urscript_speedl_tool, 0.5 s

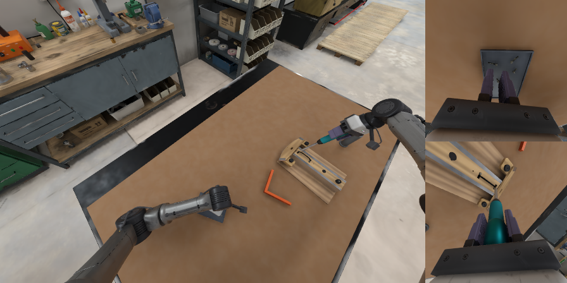R 549 535 343, -40 91 4, -91 -40 -1, 34. L 28 719 79, 0 100 0, -47 0 -88, 14. Base. Head 0 60. Camera 761, 0 87 50, 100 0 0

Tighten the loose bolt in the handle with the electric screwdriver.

speedl(in_tool([0.014, 0.014, -0.006, 0.13, 0.00, 0.00]), a=5) # right
rq_move(255) # right
speedl(in_tool([0.000, 0.000, 0.000, 0.00, 0.00, 0.00]), a=5) # left
rq_move(216) # left
set_base([0.000, 0.000, 0.000])
set_head([0.00, 0.00])
